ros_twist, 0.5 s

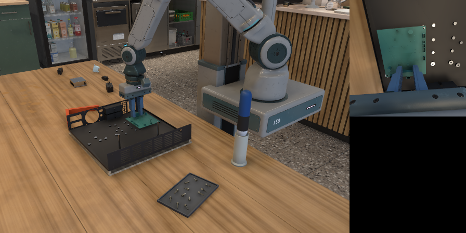R -252 -338 801, 1 -1 -100, 1 -100 1, 21. Base. Camera 692 -880 1304, -72 55 -43, 61 79 0

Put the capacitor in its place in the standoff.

twist: {linear: {x: 0.000, y: 0.000, z: 0.007}, angular: {x: 0.00, y: 0.01, z: 0.00}}
gripper: {position: 0.036}
cmd_vel: {linear: {x: 0.000, y: 0.000}, angular: {z: 0.000}}
